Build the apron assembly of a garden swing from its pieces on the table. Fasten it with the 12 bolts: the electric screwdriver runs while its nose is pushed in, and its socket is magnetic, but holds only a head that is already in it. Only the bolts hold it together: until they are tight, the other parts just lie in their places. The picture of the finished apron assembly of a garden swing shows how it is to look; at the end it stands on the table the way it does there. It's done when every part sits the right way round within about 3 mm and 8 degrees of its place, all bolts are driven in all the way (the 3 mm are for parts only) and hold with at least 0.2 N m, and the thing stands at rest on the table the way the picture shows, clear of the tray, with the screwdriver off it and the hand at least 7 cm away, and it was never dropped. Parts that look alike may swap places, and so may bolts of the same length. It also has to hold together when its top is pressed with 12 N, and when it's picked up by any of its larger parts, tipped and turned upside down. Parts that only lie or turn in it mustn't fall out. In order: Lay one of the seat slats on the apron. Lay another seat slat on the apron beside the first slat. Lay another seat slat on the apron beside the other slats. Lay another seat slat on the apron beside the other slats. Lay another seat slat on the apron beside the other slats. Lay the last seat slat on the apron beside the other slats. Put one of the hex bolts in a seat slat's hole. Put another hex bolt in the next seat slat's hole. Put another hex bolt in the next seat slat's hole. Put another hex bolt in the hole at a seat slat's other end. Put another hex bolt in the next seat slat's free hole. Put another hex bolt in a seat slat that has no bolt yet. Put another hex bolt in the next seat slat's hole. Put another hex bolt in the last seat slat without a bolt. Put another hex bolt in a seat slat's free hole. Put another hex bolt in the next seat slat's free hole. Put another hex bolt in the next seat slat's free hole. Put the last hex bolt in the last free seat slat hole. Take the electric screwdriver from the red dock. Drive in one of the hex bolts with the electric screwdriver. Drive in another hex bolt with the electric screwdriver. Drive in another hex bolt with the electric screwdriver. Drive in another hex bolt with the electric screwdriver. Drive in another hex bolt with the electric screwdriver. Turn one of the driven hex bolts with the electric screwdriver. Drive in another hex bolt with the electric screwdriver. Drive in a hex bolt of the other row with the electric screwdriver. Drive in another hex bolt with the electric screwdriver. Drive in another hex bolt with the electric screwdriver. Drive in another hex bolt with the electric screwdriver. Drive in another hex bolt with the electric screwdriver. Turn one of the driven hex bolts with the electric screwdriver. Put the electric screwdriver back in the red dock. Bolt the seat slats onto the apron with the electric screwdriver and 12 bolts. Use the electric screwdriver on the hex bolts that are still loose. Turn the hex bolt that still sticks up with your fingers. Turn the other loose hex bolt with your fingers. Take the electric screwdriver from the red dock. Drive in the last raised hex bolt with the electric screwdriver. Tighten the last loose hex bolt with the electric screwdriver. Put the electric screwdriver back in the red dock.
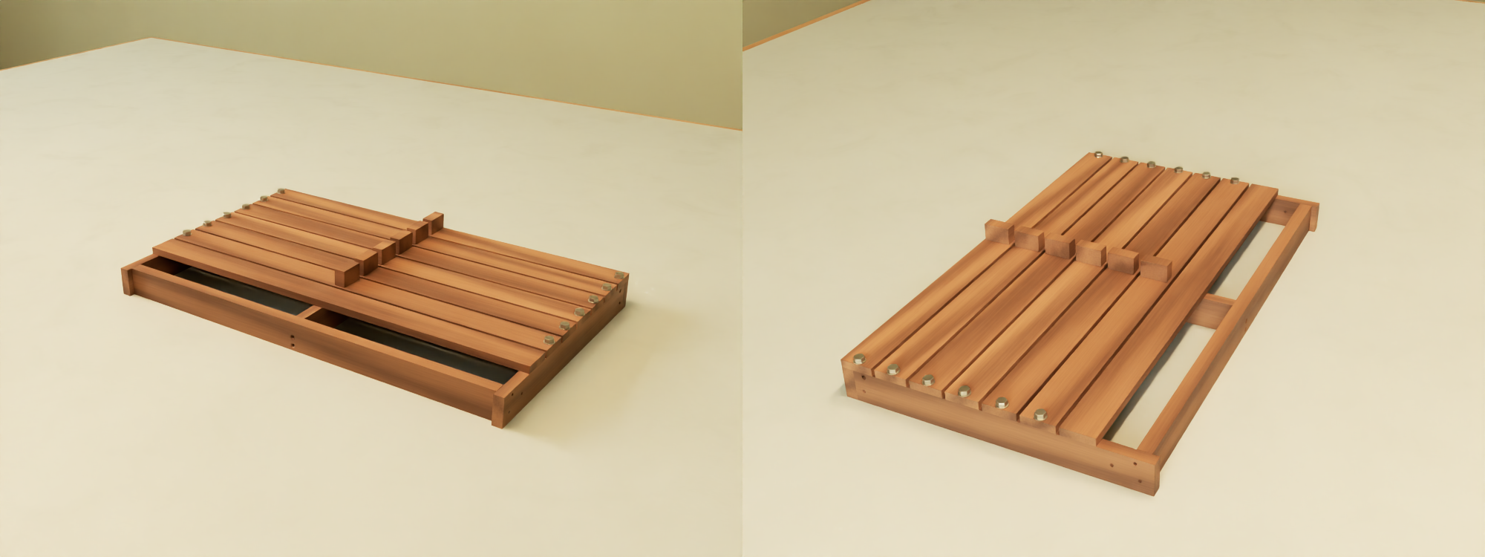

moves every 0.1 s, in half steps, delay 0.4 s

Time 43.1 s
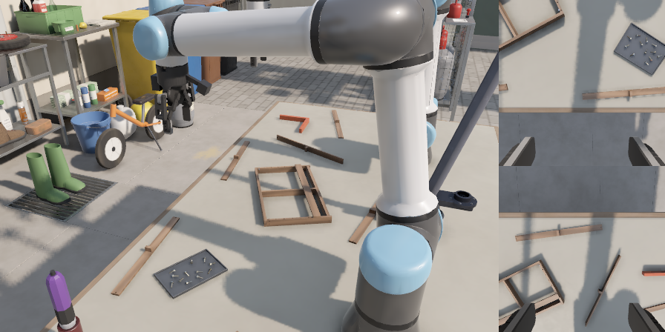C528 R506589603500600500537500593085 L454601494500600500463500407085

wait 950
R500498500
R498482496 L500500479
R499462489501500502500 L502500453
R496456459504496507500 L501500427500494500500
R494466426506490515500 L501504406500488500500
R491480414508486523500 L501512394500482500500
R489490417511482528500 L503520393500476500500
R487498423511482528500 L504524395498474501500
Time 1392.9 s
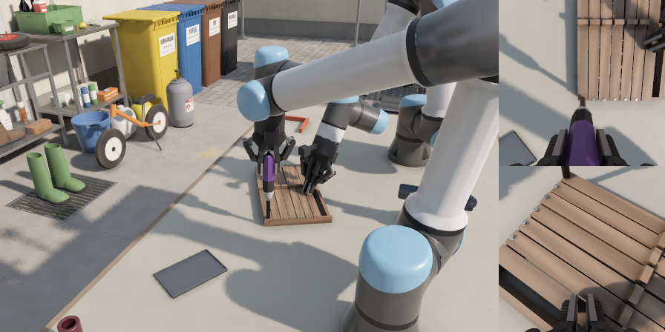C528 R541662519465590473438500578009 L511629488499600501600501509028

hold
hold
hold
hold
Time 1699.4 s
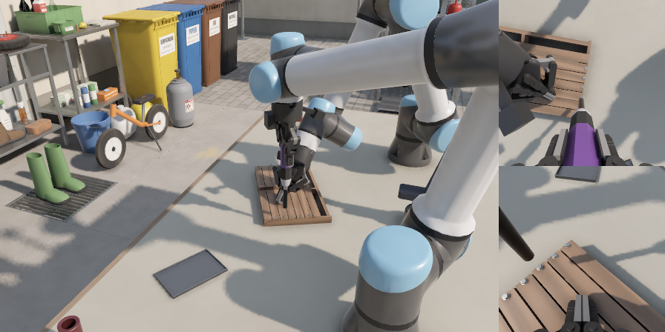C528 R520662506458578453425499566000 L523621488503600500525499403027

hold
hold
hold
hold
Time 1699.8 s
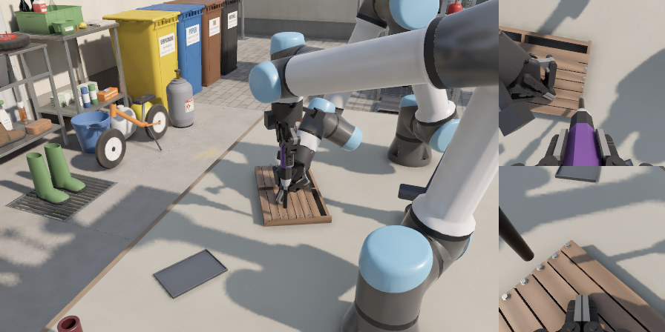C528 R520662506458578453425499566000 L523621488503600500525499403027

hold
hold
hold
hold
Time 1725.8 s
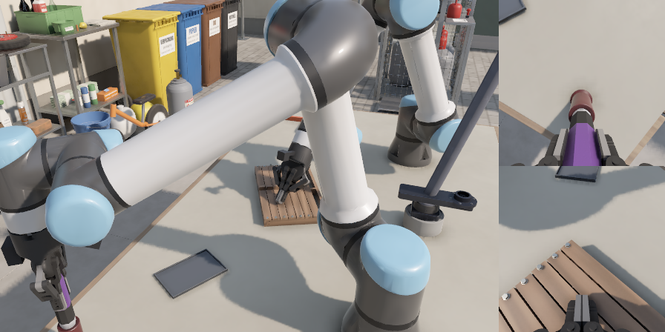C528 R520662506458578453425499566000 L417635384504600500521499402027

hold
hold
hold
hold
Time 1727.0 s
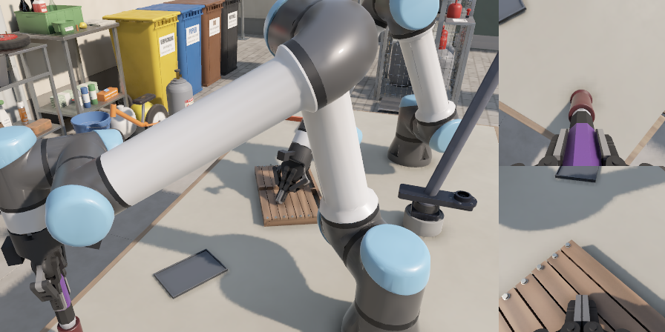C528 R520662506458578453425499566000 L417635384504600500521499402027

hold
hold
hold
hold
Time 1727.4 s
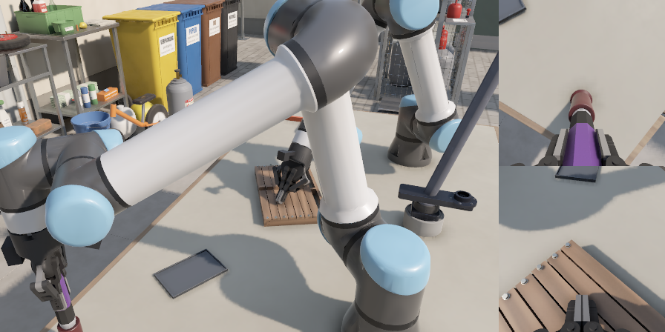C528 R520662506458578453425499566000 L417635384504600500521499402027

hold
hold
hold
hold
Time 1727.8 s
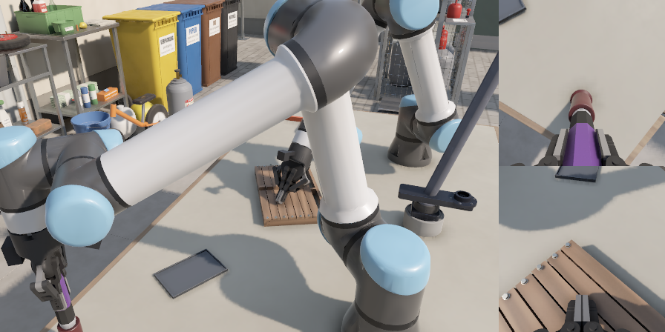C528 R520662506458578453425499566000 L417635384504600500521499402027

hold
hold
hold
hold
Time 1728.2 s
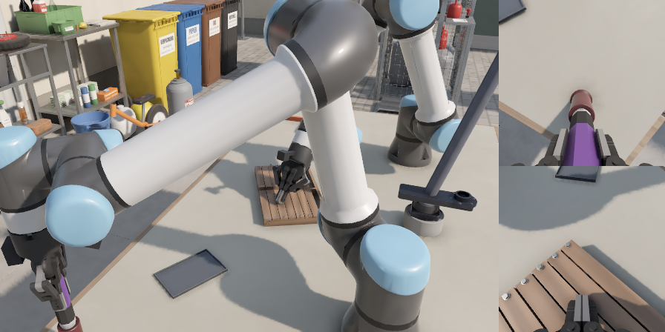C528 R520662506458578453425499566000 L417635384504600500521499402027

hold
hold
hold
hold
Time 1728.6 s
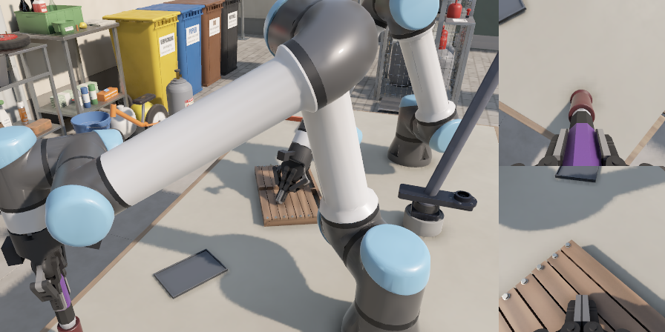C528 R520662506458578453425499566000 L417635384504600500521499402027

hold
hold
hold
hold
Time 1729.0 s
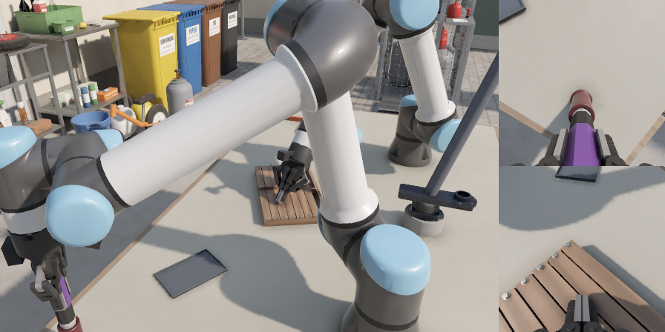C528 R520662506458578453425499566000 L417635384504600500521499402027

hold
hold
hold
hold
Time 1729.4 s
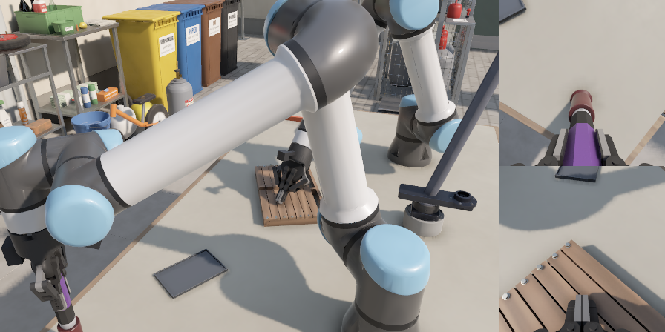C528 R520662506458578453425499566000 L417635384504600500521499402027

hold
hold
hold
hold
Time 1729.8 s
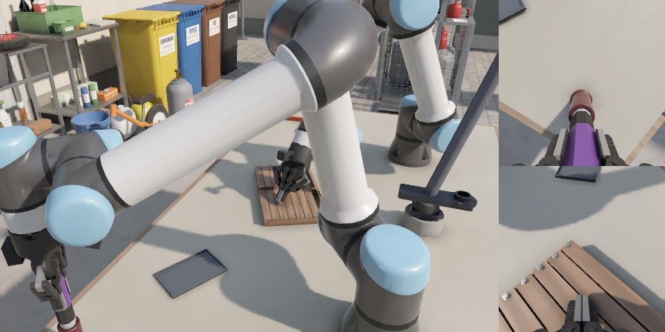C528 R520662506458578453425499566000 L417635384504600500521499402027

hold
hold
hold
hold
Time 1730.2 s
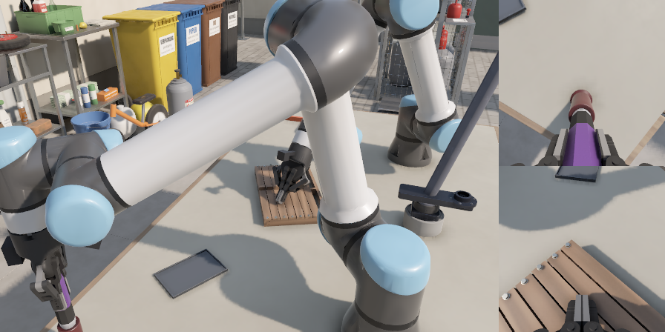C528 R520662506458578453425499566000 L417635384504600500521499402027

hold
hold
hold
hold
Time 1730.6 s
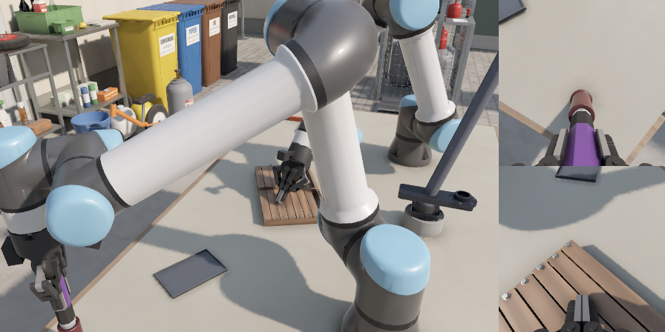C528 R520662506458578453425499566000 L417635384504600500521499402027

hold
L501502502503500501523
hold
hold
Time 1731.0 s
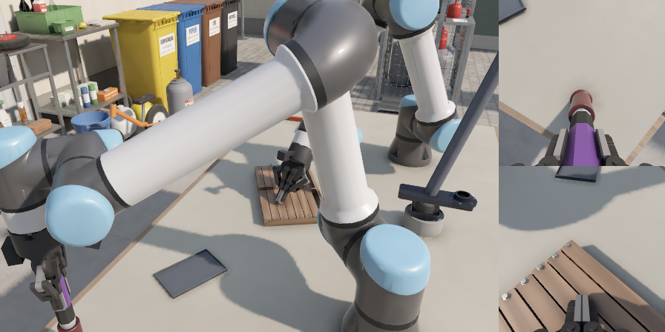C528 R520662506458578453425499566000 L417635384504600500521499402027

hold
hold
L500492500
L500478500
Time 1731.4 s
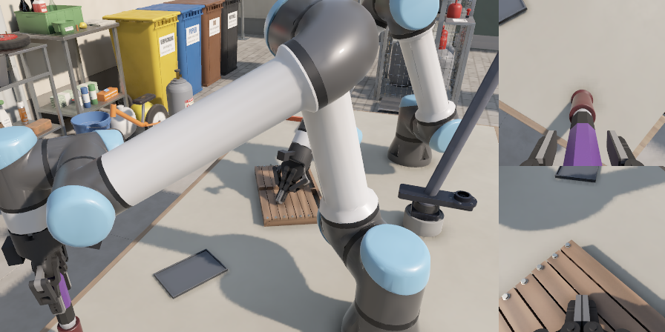C528 R520662506458578453425499566000 L417635384504600500521500402050

L498456501
L500436500
L500420500
L499414498
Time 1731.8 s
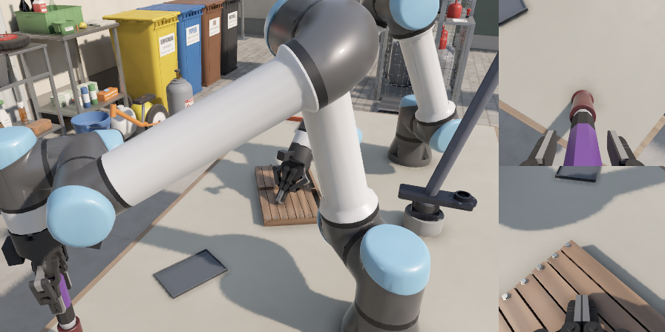C528 R520662506458578453425499566000 L417633384504600501521500402050

L499416498
L500430500
L500458500
L498484501
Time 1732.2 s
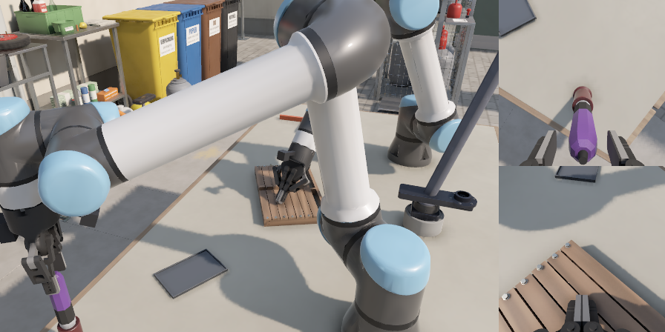C528 R520662506458578453425499566000 L417619384503600501521500402050

hold
hold
hold
hold
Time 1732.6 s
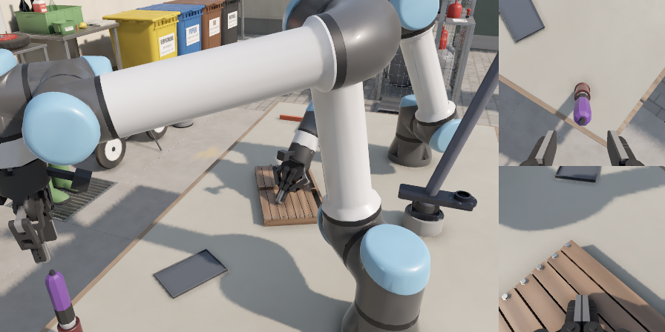C528 R520662506458578453425499566000 L417606384503600501521500402050

hold
hold
hold
hold
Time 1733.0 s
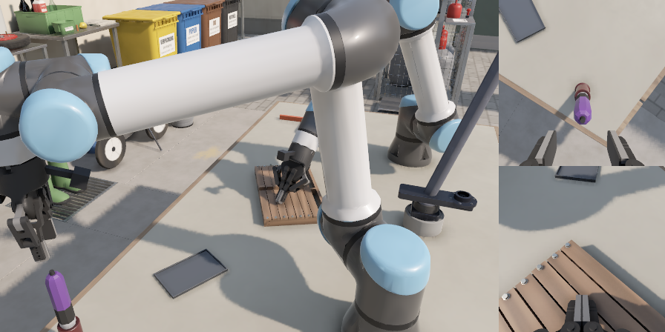C528 R520662506458578453425499566000 L417606384504600501521500402050

hold
hold
hold
hold
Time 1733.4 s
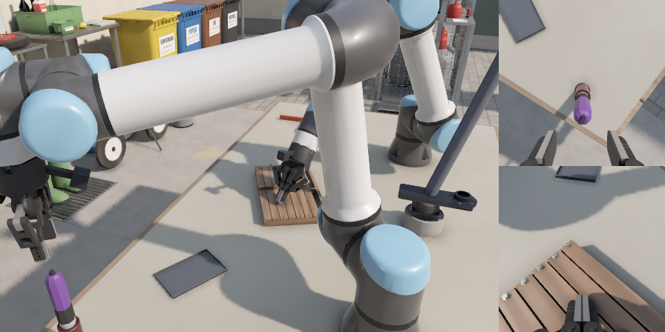C528 R520662506458578453425499566000 L417606384504600501521500402050

hold
hold
hold
hold
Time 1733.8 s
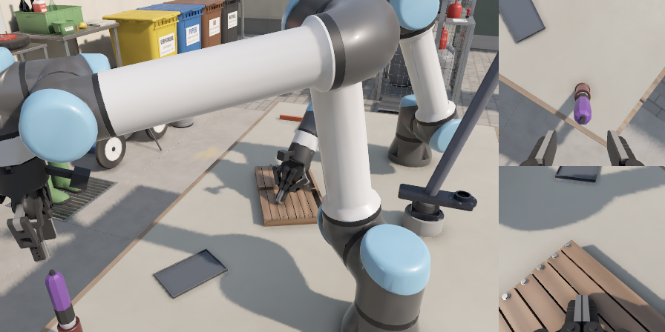C528 R520662506458578453425499566000 L417606384504600501521500402050

hold
hold
R502536499
R502528499
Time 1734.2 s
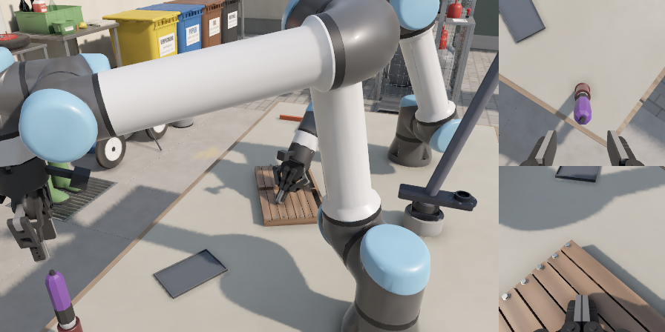C528 R520662506458578453425499566000 L417606384504600501521500402050

R502518499
R502510499
R502502499
R502494499
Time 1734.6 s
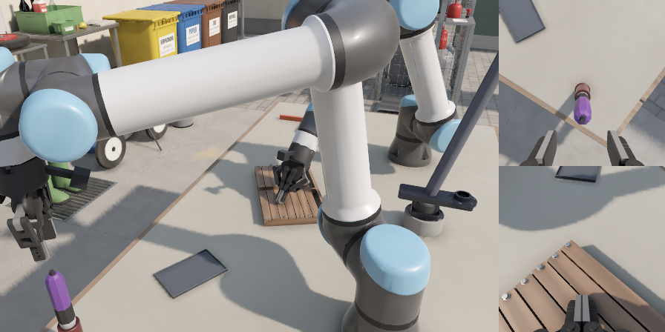C528 R520662506458578453425499566000 L417606384504600501521500402050

R504492503502500499506
R512502518500500500500
R500500500
hold
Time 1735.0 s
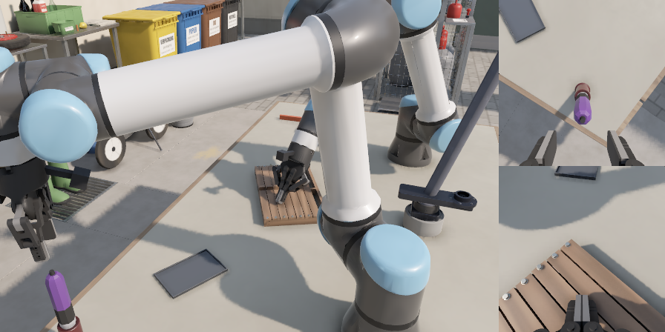C528 R520662505460579454425500566000 L417606384504600501521500402050

hold
R500500500 L500500500
hold
hold
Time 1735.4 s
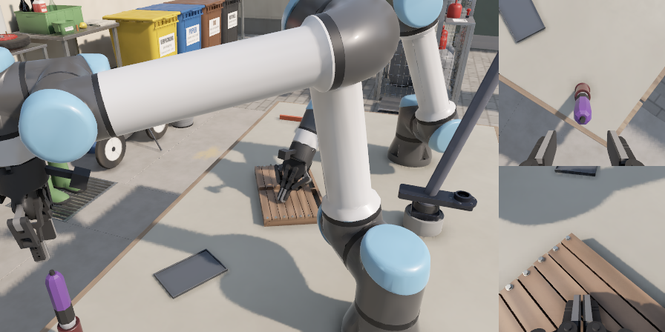C528 R521661506460579454425500566002 L417606384504600501521500402050

hold
hold
hold
hold
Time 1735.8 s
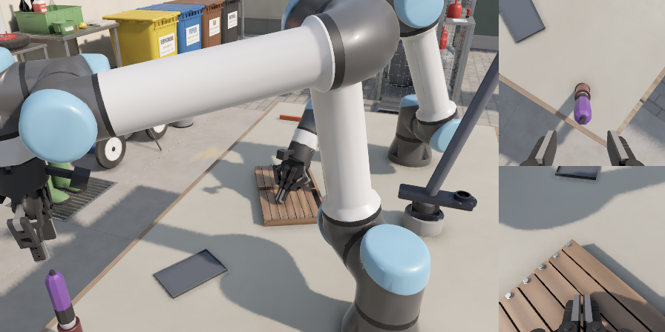C528 R521661506460579454425500566002 L417606384504600501521500402050

hold
hold
hold
hold
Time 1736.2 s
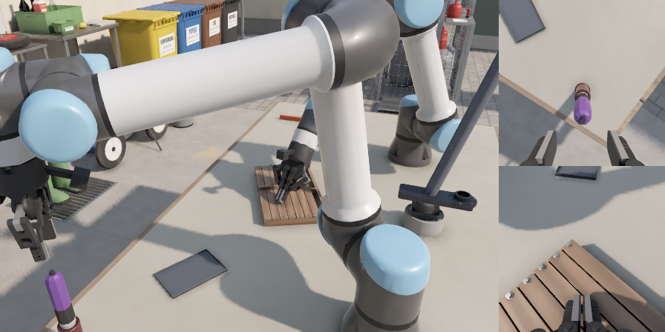C528 R521661506460579454425500566002 L417606384504600501521500402050

hold
hold
hold
hold
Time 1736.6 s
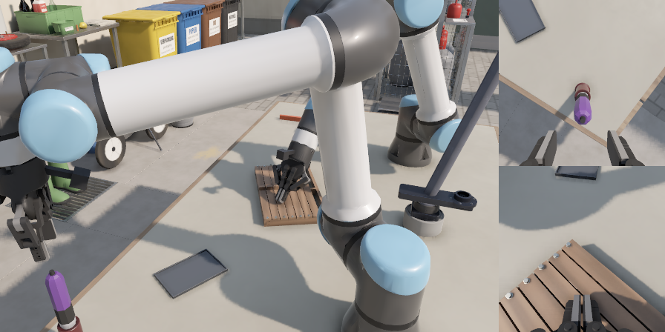C528 R521661506460579454425500566002 L417606384504600501521500402050

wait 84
R500498500500500500508
R503494505
R508490511
R518490520
R526494531
R531498540
R534502541
R527506533
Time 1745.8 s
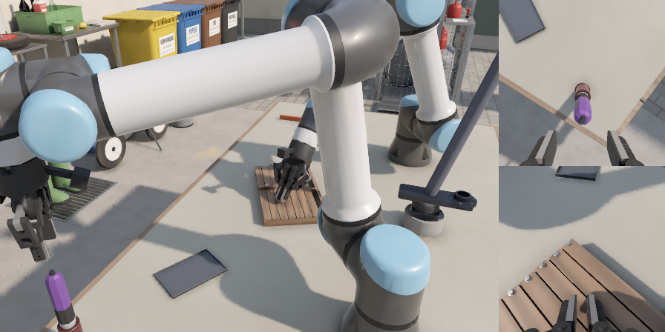C528 R522660507460579454425500566010 L417606384504600501521500402050

R520510523
R510506510
hold
R500500500
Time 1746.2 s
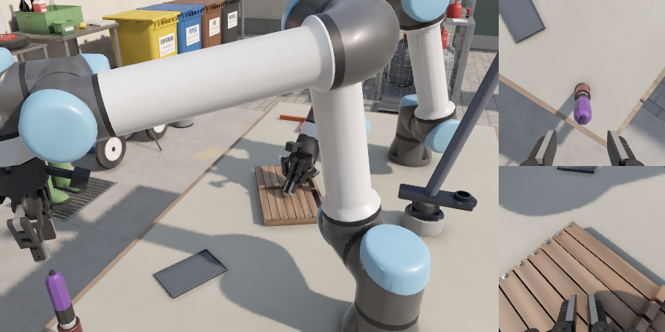C528 R529660515459579454425500566010 L417606384504600501521500402050

hold
hold
hold
hold
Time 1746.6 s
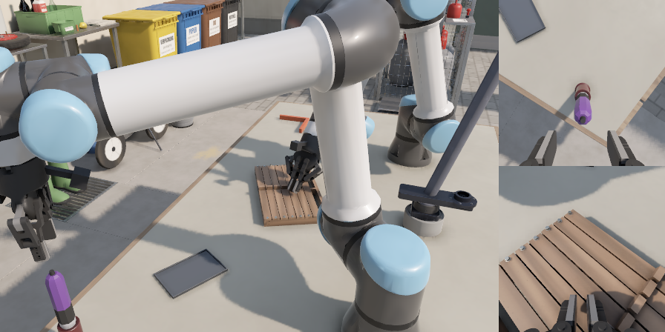C528 R531661518460579454425500566010 L417606384504600501521500402050

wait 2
R500504500
R500508500
R500508500
R500506500
R500504500
R500504500
R500504500
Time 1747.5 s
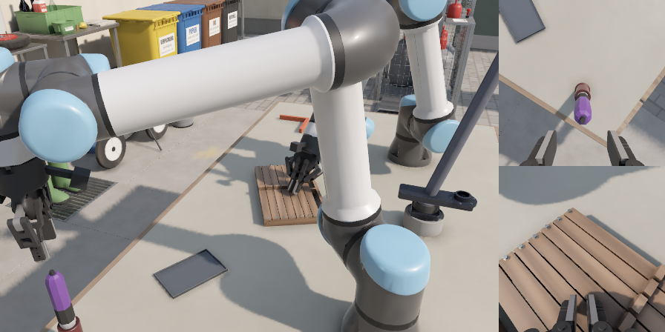C528 R531662518460579454425500566010 L417606384504600501521500402050

R500506500
hold
R500500500
hold
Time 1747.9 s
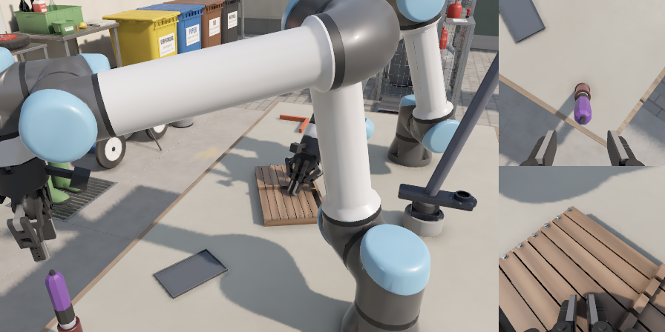C528 R531662518459579454425500566010 L417606384504600501521500402050

hold
hold
hold
hold
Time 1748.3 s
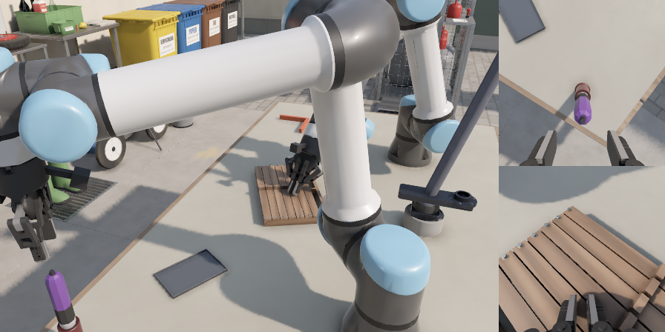C528 R531662518460579454425500566010 L417606384504600501521500402050

hold
hold
R500502500
R500508500
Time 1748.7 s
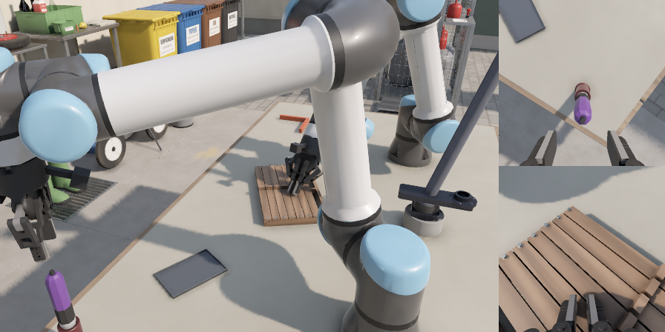C528 R531662518460579454425500566010 L417606384504600501521500402050

R500514500
R500518500
R500520500
hold
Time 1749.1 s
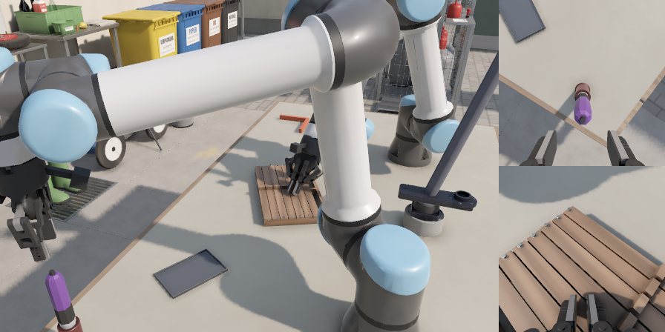C528 R531662518459579454425500566010 L417606384504600501521500402050

hold
hold
hold
hold
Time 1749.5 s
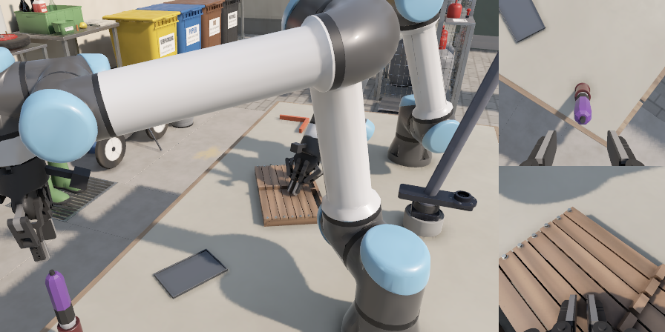C528 R531662518459578454425500566010 L417606384504600501521500402050

hold
R500522500
hold
hold
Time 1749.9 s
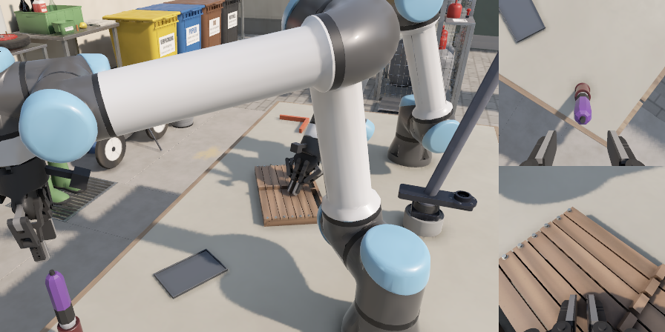C528 R531662518459578454425500566010 L417606384504600501521500402050

hold
hold
hold
hold
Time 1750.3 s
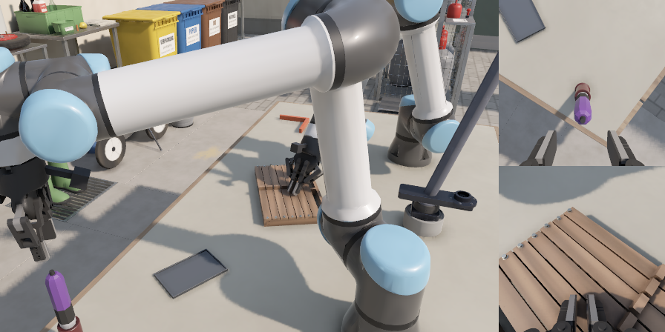C528 R531662518459578453425500566010 L417606384504600501521500402050

hold
hold
hold
hold
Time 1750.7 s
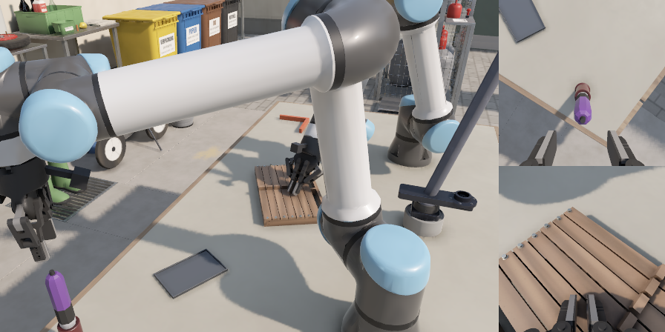C528 R531662518459578453425500566010 L417606384504600501521500402050

hold
hold
hold
hold
